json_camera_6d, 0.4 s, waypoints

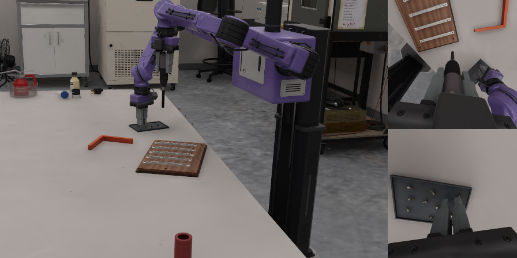R -220 -30 2231, -3 95 30, -64 21 -74, 10. L -112 -228 1993, -5 96 29, -85 -19 50, 32. Base. Camera 667, 4 -96 -29
{"right": {"position": [-0.220, -0.030, 2.231], "rotation": [0.765, 0.217, -0.607, -0.644, 0.206, -0.737], "gripper": 0.010}, "left": {"position": [-0.112, -0.228, 1.993], "rotation": [-0.530, 0.223, -0.818, -0.847, -0.193, 0.496], "gripper": 0.032}, "base": [0.000, 0.000, 0.000]}

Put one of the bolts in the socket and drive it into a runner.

{"right": {"position": [-0.224, -0.031, 2.231], "rotation": [0.114, 0.297, -0.948, -0.993, 0.004, -0.118], "gripper": 0.010}, "left": {"position": [-0.112, -0.229, 1.992], "rotation": [-0.530, 0.223, -0.818, -0.847, -0.194, 0.496], "gripper": 0.022}, "base": [0.000, 0.000, 0.000]}
